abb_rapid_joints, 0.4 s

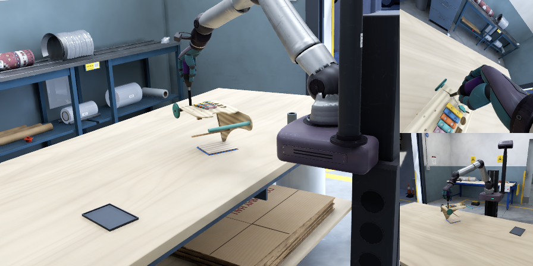R joints 11 41 -10 68 10 35 -5, 709 -178 275, -1 1 -100, 95 -30 -1, 26, tips 15 26 124, 21 66 126, 4 66 126, -13 59 122, -28 61 109. Torso joints 675. Base. Camera -508 1315 622, 59 -75 -28, -80 -60 -6
MoveAbsJ [10.8,40.8,-10.1,68.2,10.4,34.8,-5.2], vmax, fine, tool0;
g_MoveTo 25.7;
Set_thumb [15.1,25.6,124.4];
Set_index [21.2,66.4,125.7];
Set_middle [4.2,66.2,125.6];
Set_ring [-12.7,58.9,122.0];
Set_little [-27.9,61.1,109.3];
Set_torso [675.4];
Set_base [0.0,0.0,0.0];

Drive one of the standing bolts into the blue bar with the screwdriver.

MoveAbsJ [10.8,41.3,-10.0,68.5,10.5,34.1,-5.3], vmax, fine, tool0;
g_MoveTo 11.2;
Set_thumb [18.4,60.6,110.2];
Set_index [20.0,43.9,117.7];
Set_middle [4.8,53.3,120.6];
Set_little [-27.8,61.1,109.3];
Set_base [0.0,-0.2,0.0];
